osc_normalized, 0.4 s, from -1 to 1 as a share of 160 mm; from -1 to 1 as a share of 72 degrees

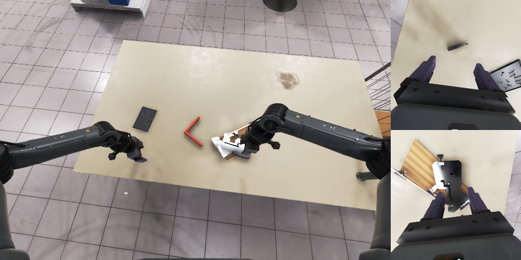R 423 -241 139, 1 0 -100, -98 18 -1, 55. L 417 285 57, 4 -11 -99, 93 37 0, 91. Base. Head 0 69. Camera 216 0 892, 36 0 -93, 0 -100 0

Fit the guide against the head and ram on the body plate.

[-0.005, -0.161, 0.054, 0.000, 0.000, 0.000, -0.18, -0.004, 0.013, -0.077, -0.013, -0.004, 0.020, -0.99, 0.000, 0.000, 0.000, 0.000, 0.000]
